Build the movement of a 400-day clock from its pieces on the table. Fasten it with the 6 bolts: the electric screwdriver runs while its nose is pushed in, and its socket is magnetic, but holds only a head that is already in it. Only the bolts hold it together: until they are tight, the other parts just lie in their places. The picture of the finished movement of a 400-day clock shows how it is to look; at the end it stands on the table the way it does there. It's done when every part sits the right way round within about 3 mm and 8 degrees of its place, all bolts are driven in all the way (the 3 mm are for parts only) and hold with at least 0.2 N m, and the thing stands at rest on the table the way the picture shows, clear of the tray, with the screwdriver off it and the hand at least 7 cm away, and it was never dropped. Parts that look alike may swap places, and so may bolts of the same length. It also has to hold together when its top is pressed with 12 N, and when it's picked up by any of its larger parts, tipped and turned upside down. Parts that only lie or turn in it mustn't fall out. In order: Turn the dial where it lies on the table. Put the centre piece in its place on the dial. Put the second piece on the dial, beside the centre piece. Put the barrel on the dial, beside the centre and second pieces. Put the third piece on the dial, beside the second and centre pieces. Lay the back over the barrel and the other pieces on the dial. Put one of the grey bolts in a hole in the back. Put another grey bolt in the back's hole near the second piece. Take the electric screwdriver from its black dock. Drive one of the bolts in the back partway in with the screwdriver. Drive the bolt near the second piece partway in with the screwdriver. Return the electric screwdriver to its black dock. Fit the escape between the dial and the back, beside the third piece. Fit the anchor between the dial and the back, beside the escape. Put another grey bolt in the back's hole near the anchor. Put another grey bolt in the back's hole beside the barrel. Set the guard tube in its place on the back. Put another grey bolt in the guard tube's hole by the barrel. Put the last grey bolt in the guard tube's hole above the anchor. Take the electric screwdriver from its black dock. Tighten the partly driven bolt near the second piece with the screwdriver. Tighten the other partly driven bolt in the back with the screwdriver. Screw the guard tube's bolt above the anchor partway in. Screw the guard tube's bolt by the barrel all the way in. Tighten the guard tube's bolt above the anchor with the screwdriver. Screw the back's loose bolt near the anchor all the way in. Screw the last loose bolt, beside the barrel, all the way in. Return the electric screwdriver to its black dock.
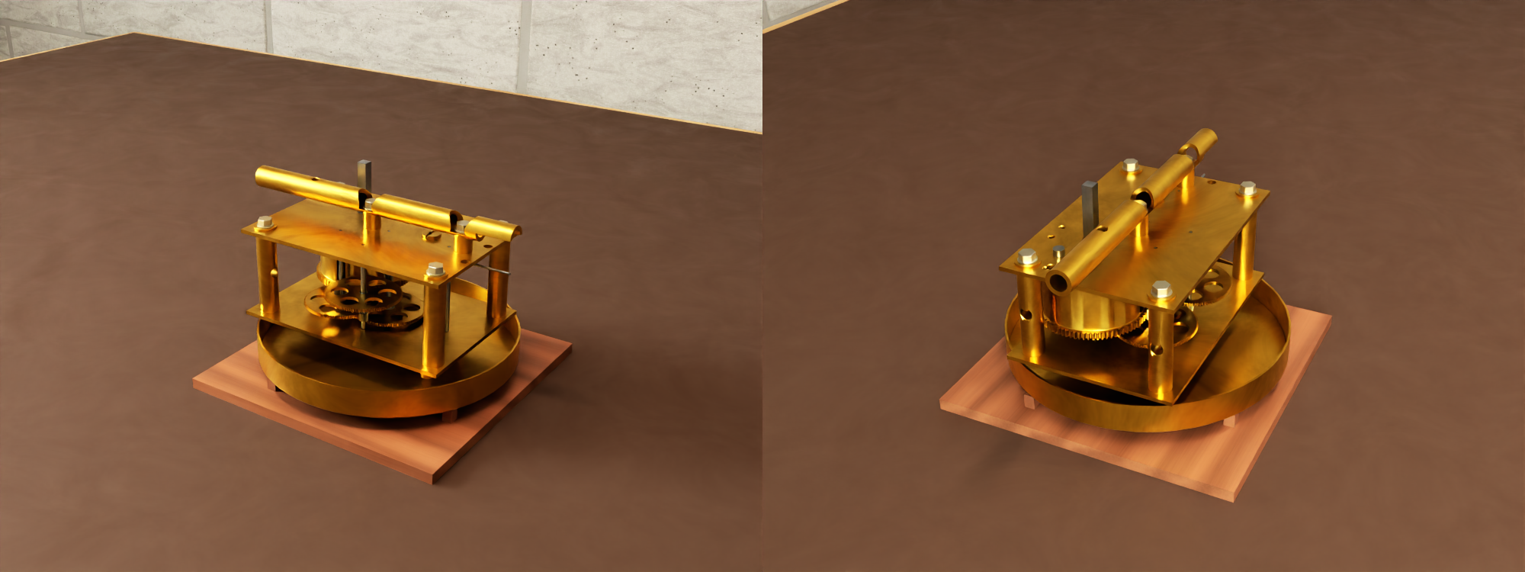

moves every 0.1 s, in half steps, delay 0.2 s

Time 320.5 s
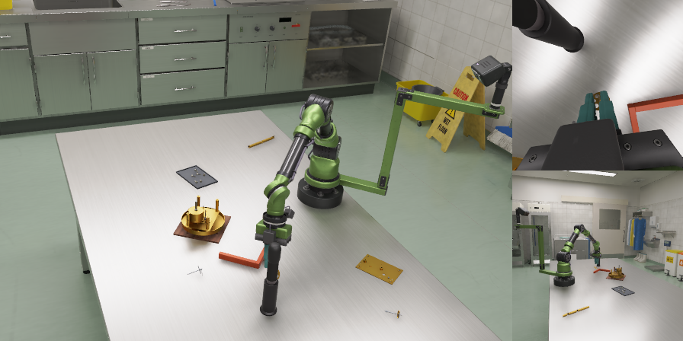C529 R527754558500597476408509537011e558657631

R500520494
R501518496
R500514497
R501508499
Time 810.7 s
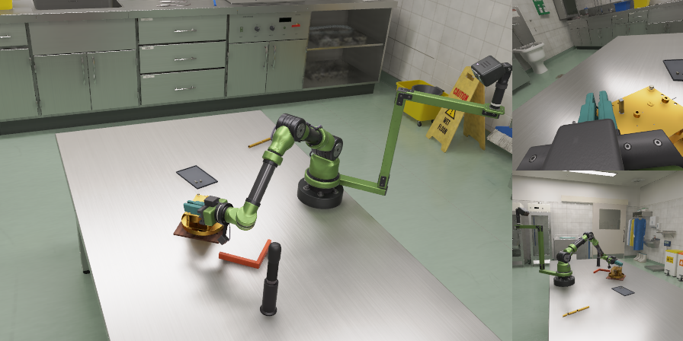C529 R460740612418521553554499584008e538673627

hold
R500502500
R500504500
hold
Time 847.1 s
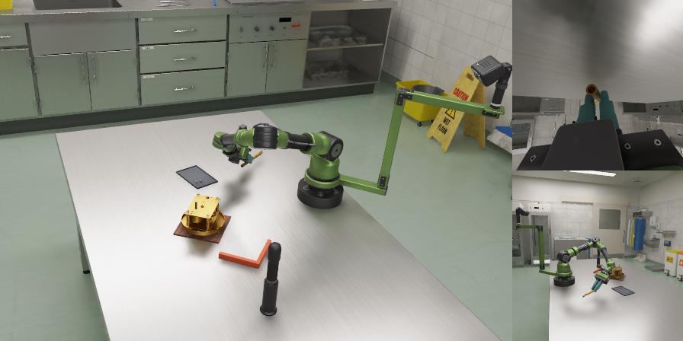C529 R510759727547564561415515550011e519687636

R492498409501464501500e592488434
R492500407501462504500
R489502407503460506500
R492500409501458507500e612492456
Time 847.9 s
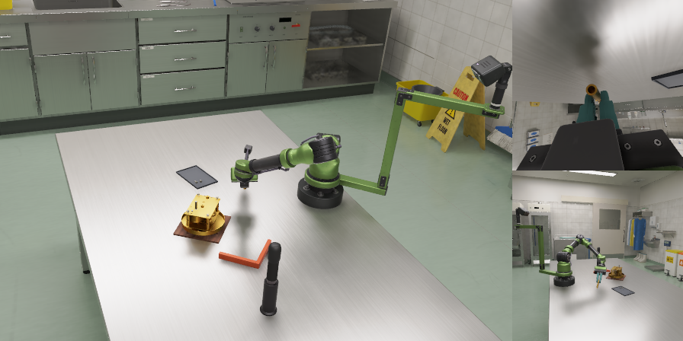C529 R506758687500564577400507494011e562682611

R497524475499486504500
R499524493499494501500
R500516497
R500510497
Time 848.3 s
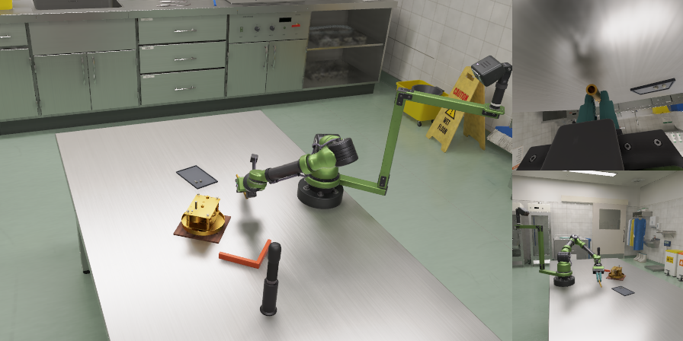C529 R506762677481564574403500476011e577682609

R499508499e500514494
R500506500
R500502500
hold
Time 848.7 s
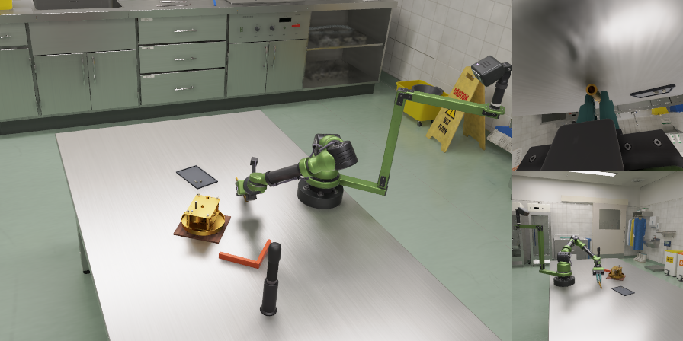C529 R506764676481564574403500476011e577685608

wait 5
R500500500
R500502500
hold
R500502500
hold
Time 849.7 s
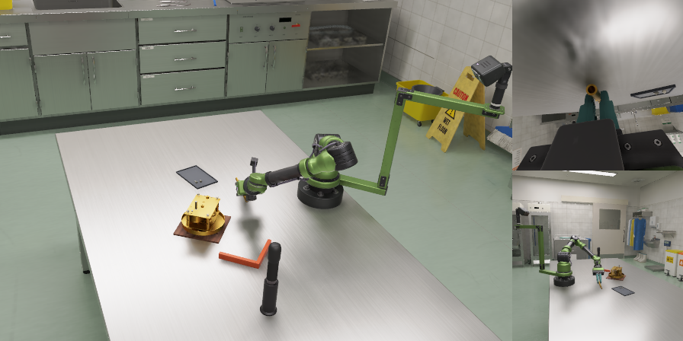C529 R506764676481565574403500475011e577685608

R500502500
hold
R500502500
hold
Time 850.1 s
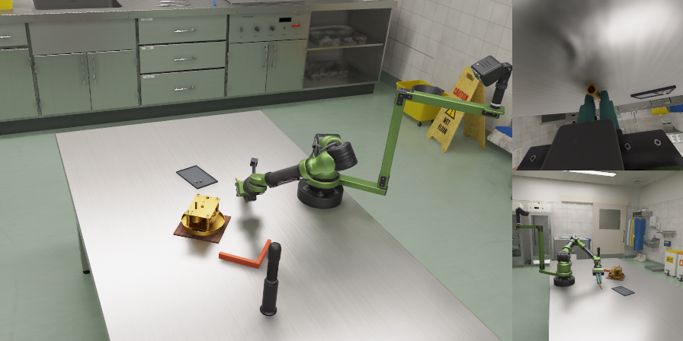C529 R506765676481564574403500475011e576685608

R500502500
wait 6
R500502500500500500514
R500502500500500500510
hold
hold
hold
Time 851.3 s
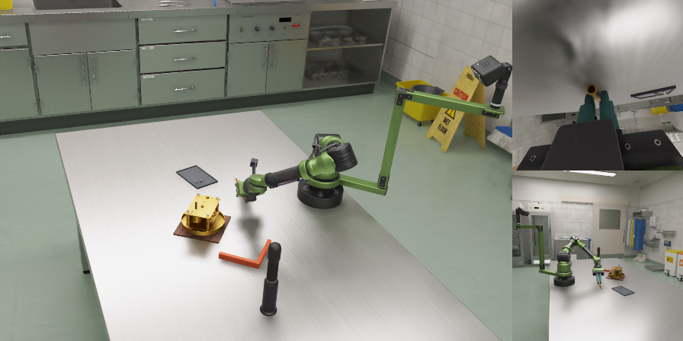C529 R506765676481564575403500475011e577686608

hold
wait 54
R504498496
R507490487
R504480479
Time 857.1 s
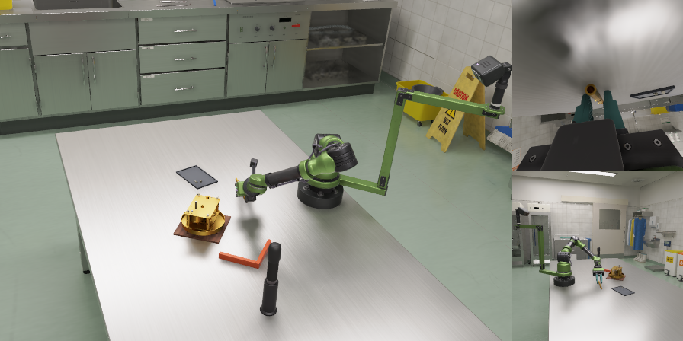C529 R505765676481564574403500475021e577686608

R504476473
R492468480500502508500
R473458496501504521500
R449458517501506535500
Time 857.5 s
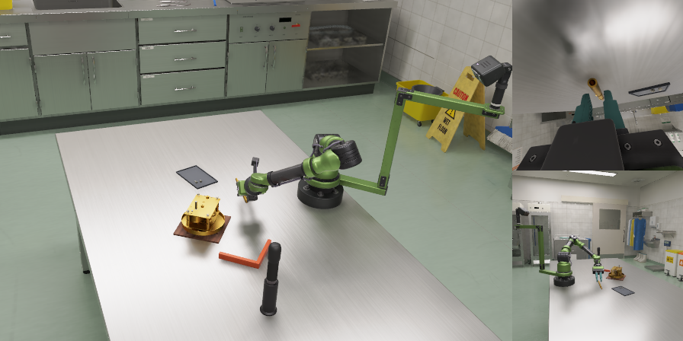C529 R507761672481564574403500475021e580684609

R426462534500508545500e482542484
R416468538490506549500
R414474532480502551500
R419486521470502549500
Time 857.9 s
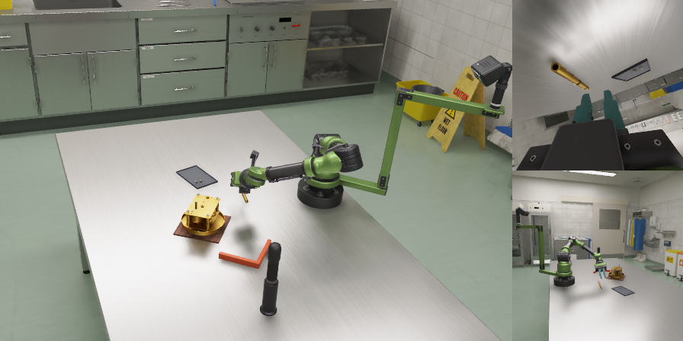C529 R496753675470558575405477480021e581688607

R426498508460502542478
R439508498453502535500
R452512491449502528500
R468514487446506520500
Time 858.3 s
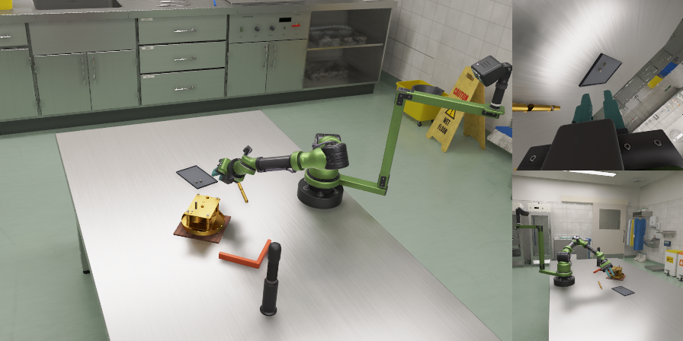C529 R479749679451559564419442491021e569684609

R479516484442510513500
R493514482442512504500
R504508482443516500500
R516502484446520494500
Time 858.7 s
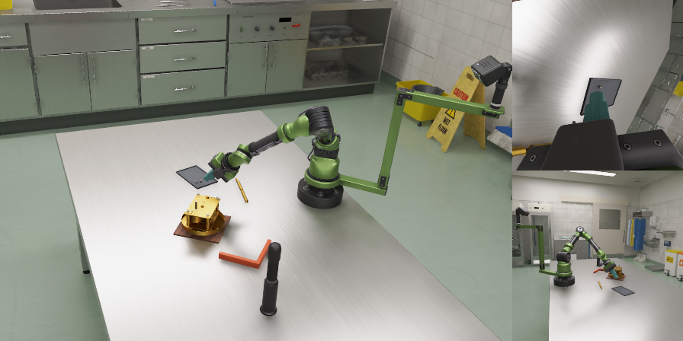C529 R471753677443572540430432521000e556661627

R525500489448522487500
R540498494452526480500e505466576
R549494502456530476500
R558494507463534472500
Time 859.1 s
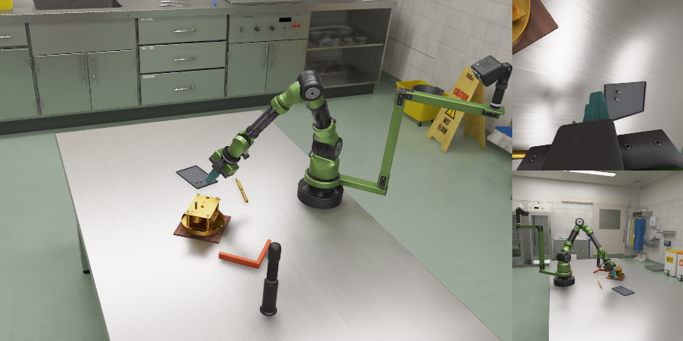C529 R474754674451586515433451556000e551646653

R565496517470538467500
R573498529479540465500
R579498543486542463500
R580500553496542465500
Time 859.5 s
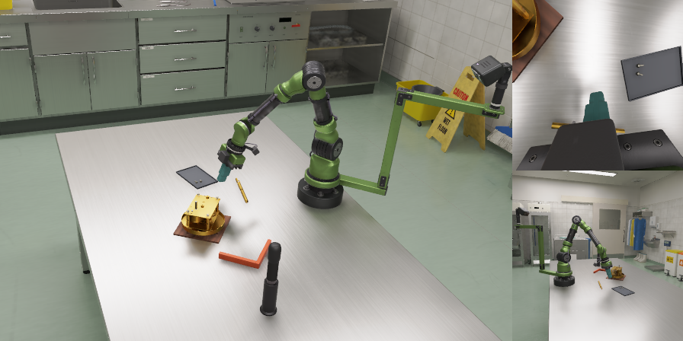C529 R486753676471596500445484582000e555642660

R576504557502540467500
R552514544506528477500
R524526521504512490500
R506522506
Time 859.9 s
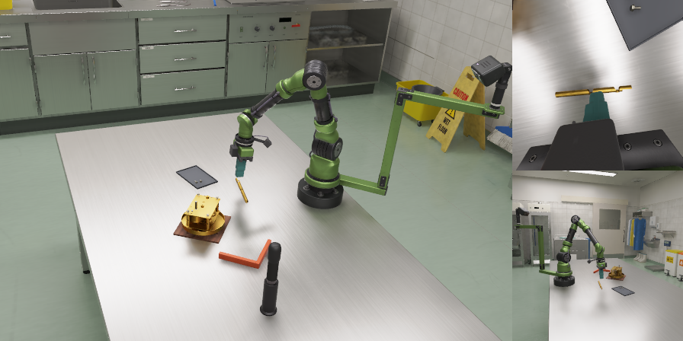C529 R503752686495600498470500596000e556642660

hold
R499502501
hold
R500500500
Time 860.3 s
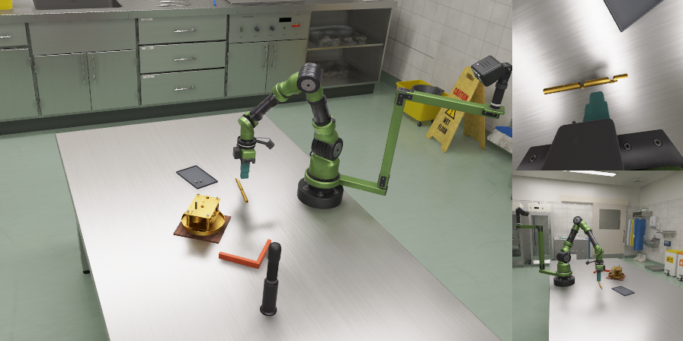C529 R506756689500600500476500597000e552644659

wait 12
R500502500
R494508500
R487516499
R484522496
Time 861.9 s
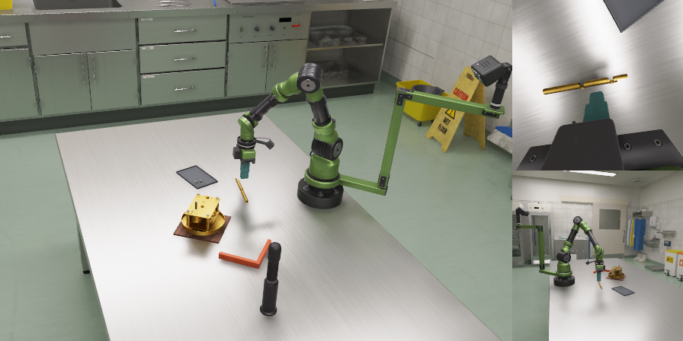C529 R506756689500600500475499597000e552644658

R484522496
R486522497
R489524497
R494520497
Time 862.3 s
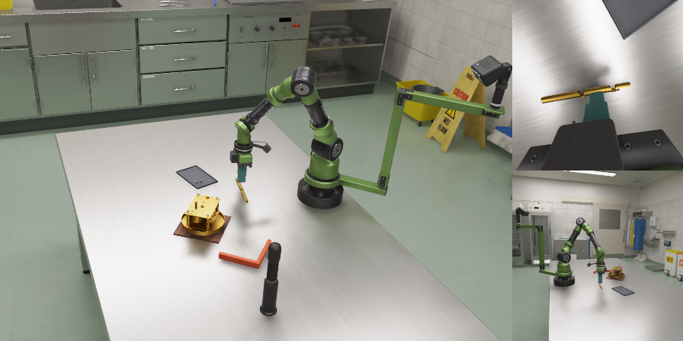C529 R503761688500600500476499597000e546647657

R499514499
R500508500500500500500
hold
hold
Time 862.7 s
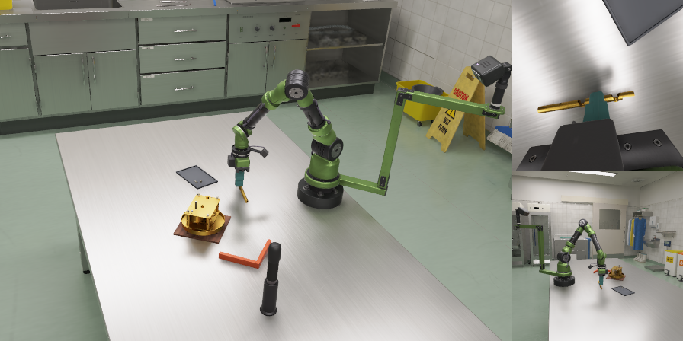C529 R501765688500600500475499597000e542649656

hold
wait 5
R507506501
R511504503
R514504503
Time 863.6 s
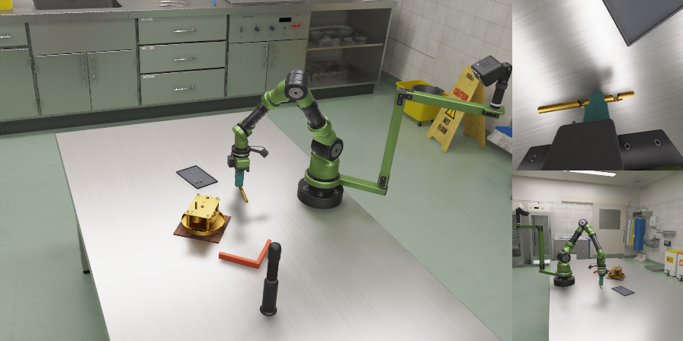C529 R501765688500600500476500597000e542649656

R513504504
R516506504
R517506506e499502496
R517508506
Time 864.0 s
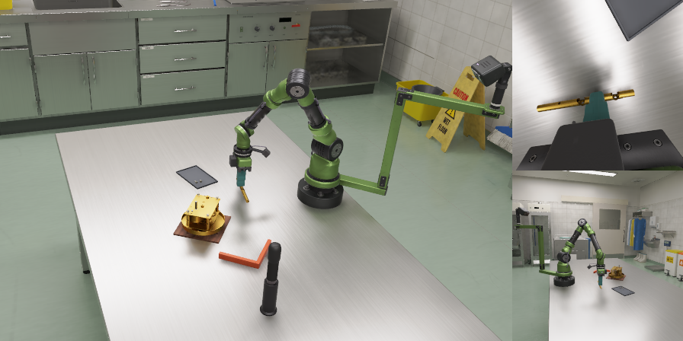C529 R503764688499600500475500597000e543648657

R514506506
R508502503
R503494503
R501488501
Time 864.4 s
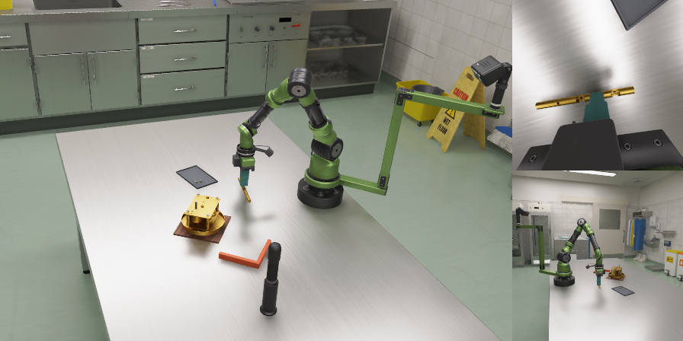C529 R506764689500600500475500597000e544647657

R501486501
R500486500
R500486500
R500488500
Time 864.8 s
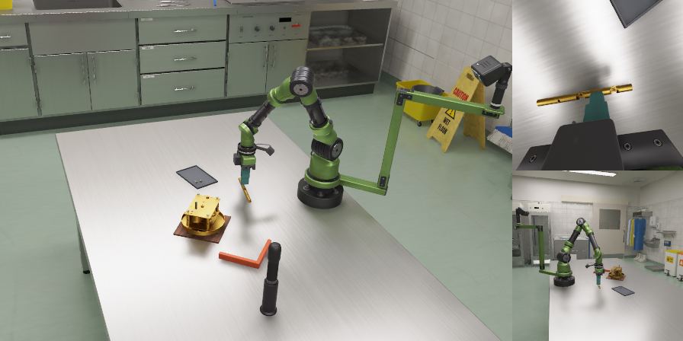C529 R507763689500600501475499597000e546646657

R500488500
R500488500
R501488499
R501488499
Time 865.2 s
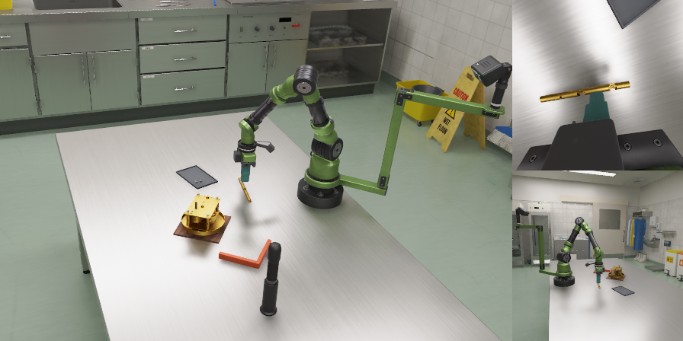C529 R507760689500600501475499597000e549645657

R501488501
hold
R500498500
hold
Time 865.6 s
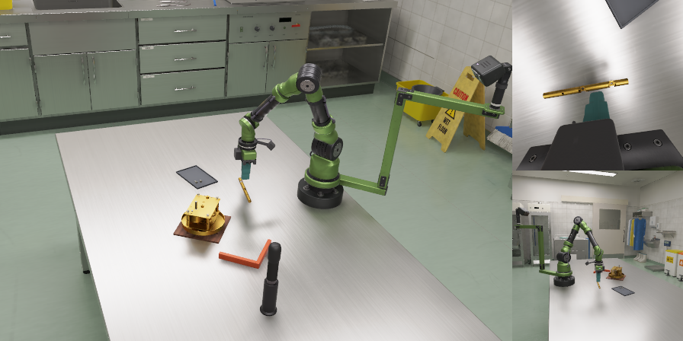C529 R507757689500600501476499597000e551644658

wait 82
R500500500500498500522
R499500499500490500500
R499500499500480500500
R499502499500466500500
R499504499500454500500
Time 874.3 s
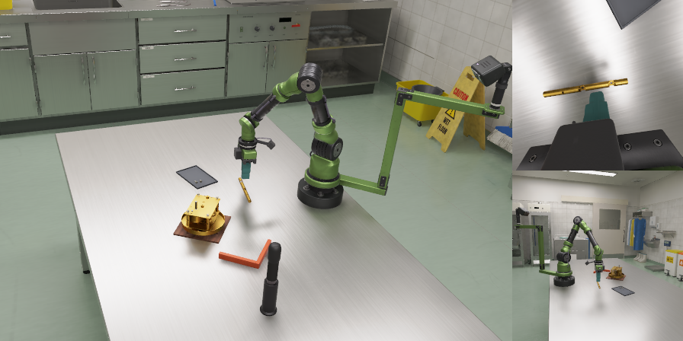C529 R507757689500600500472500596000e552644659

R497504500500448500500
R497502500501446499500
R497502500501444499500
R497502500499444499500
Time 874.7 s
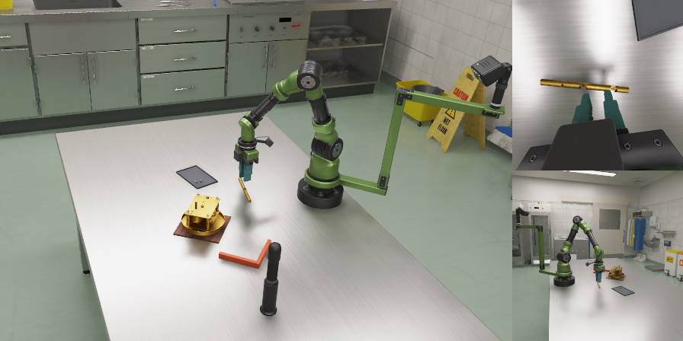C529 R506757689500600500444500583022e552643662

R499504499499446499500
R499504499500446500500
R500504500500446500500
R499504501500446500500
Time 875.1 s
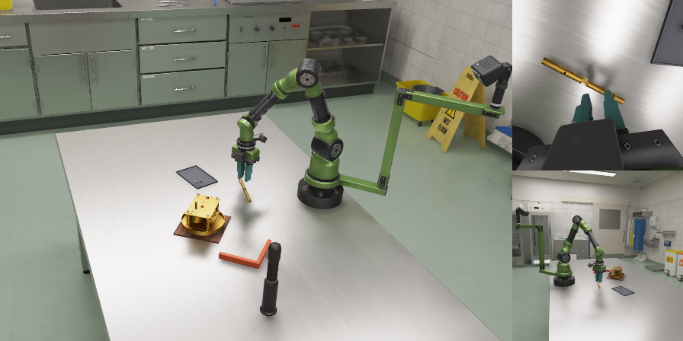C529 R506758689501600500415500553022e551642666

R497504500500444500500
R499502499499446499500
R500502500499448499500e497500503
R500502500500454500500
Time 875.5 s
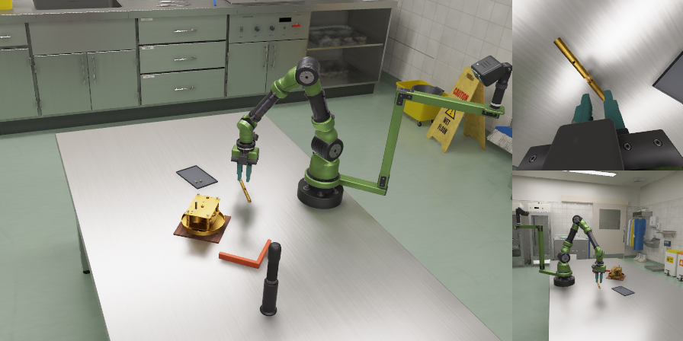C529 R505759689501600501401500513022e551642669

R499502499500466500500
R499500499500480500500
R499500501500490500500
hold
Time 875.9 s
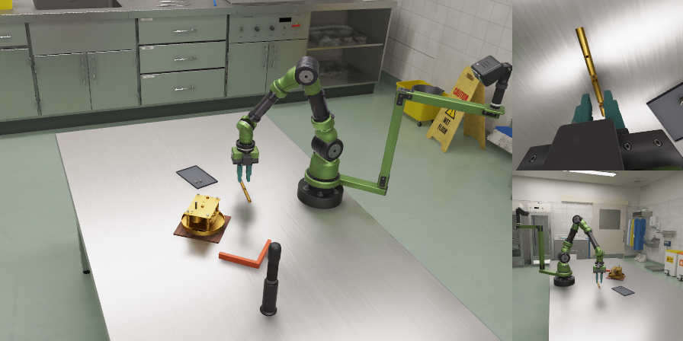C529 R505759689501600501402501480022e550642670

R500500500
hold
hold
hold
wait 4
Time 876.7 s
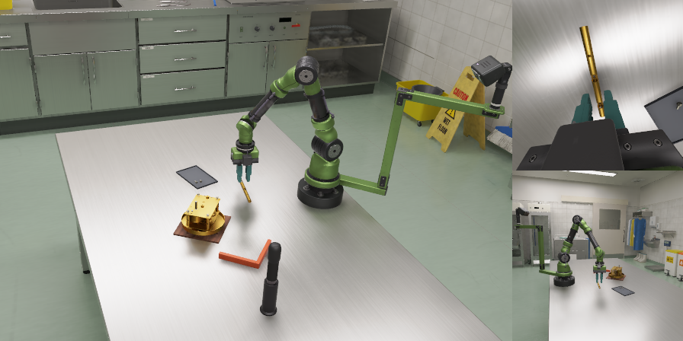C529 R505759689501600501403501475022e550642670

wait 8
R500504500
R500514500
R503526500
R503530500
R501528499
R501522501
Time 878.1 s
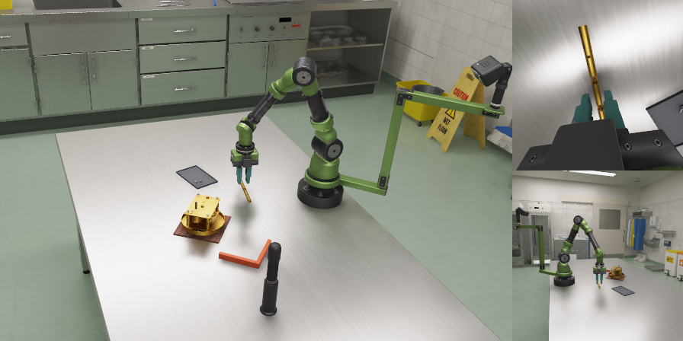C529 R505762689501600501403501475022e547643669

R501514501
R500506500
hold
hold
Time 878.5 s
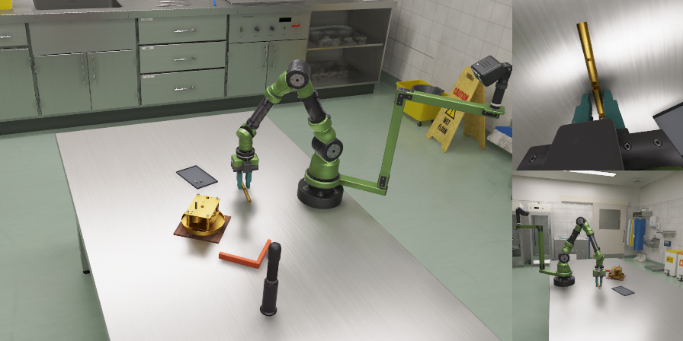C529 R506767689501600501403501475022e543645669

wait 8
R500498500
hold
R500500500
hold
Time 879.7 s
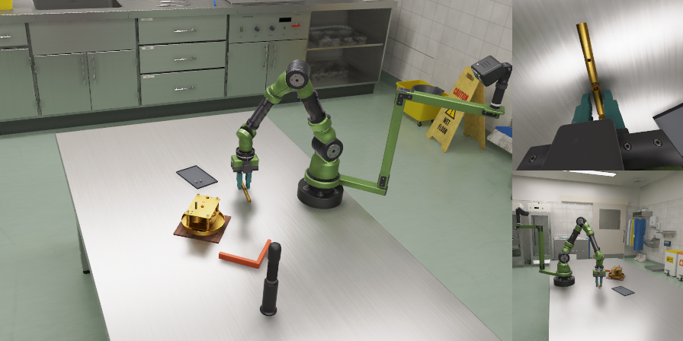C529 R506767689501600501403501475022e543645669

hold
hold
R500500500499500499494
hold
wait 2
